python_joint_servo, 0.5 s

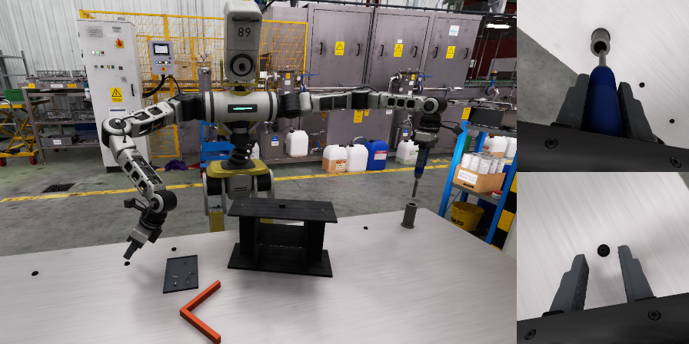R joints 77 48 -115 86 65 -85 -26, 413 -405 50, -15 -55 -82, -96 27 -1, 32. L joints 119 77 -123 60 98 -89 11, 397 619 266, 1 0 -100, 50 -87 0, 30. Torso joints 449. Base. Camera 1197 -186 570, -92 21 -34, 22 97 1
right.servo_j([1.351, 0.841, -2.011, 1.492, 1.132, -1.487, -0.459])
right.gripper.move(0.032)
left.servo_j([2.083, 1.340, -2.144, 1.048, 1.702, -1.552, 0.197])
left.gripper.move(0.030)
torso.move(0.449)
base.move(0.000, 0.000, 0.000)

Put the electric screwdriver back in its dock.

right.servo_j([1.350, 0.841, -2.016, 1.490, 1.124, -1.485, -0.472])
left.servo_j([2.081, 1.341, -2.143, 1.044, 1.698, -1.550, 0.194])
left.gripper.move(0.000)
